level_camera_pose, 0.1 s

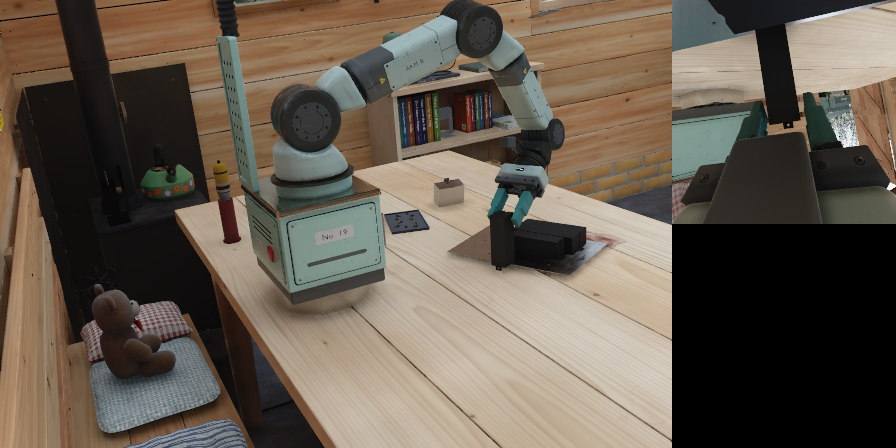R 298 513 1407, -53 60 -60, 75 0 -66, 45. Camera 622, -4 33 94, 99 11 0
R574628602447560440575500434045

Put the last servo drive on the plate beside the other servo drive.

R574628602447560440575500434000
